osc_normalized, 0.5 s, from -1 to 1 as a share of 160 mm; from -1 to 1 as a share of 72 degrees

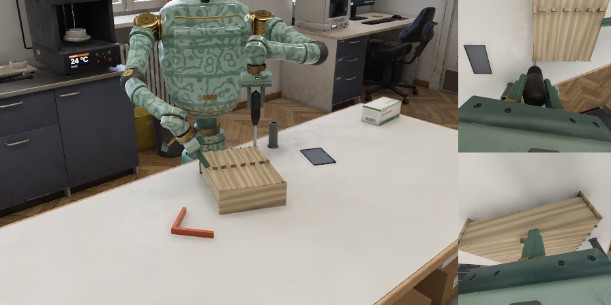R 568 -75 100, -4 51 -86, -100 -9 -1, 0. L 427 134 262, 0 0 -100, -14 -99 0, 35. Base. Camera 2092 -255 834, -90 16 -41, 17 99 0

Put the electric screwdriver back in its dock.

[0.000, 0.000, 0.000, 0.000, 0.000, 0.000, 0.99, -0.004, 0.001, 0.080, 0.000, 0.000, 0.000, 1.00, 0.000, 0.000, 0.000]
